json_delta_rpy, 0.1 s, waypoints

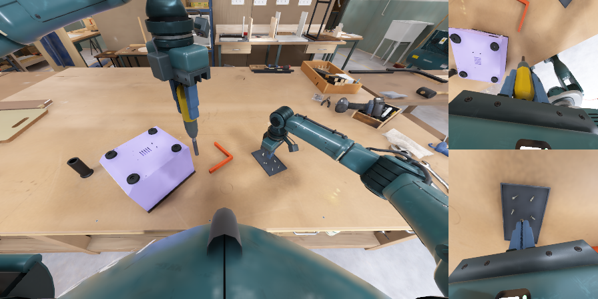R 552 -202 47, 8 -5 -100, -68 73 -9, 2. L 401 81 364, 0 0 -100, -65 -76 1, 30. Base. Head 0 46. Camera 110 0 540, 69 0 -72, 0 -100 0

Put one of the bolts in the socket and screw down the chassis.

{"right": {"position": {"x": -10.0, "y": 20.0, "z": 40.0}, "rotation": {"roll": -13.1, "pitch": -11.1, "yaw": 22.0}, "grip": 0.00}, "left": {"position": {"x": 0.6, "y": -1.1, "z": 0.1}, "grip": 0.00}, "base": {"forward": 0.0, "left": 0.5, "turn_left": 0.0}, "head": {"pan": 0.0, "tilt": -0.2}}
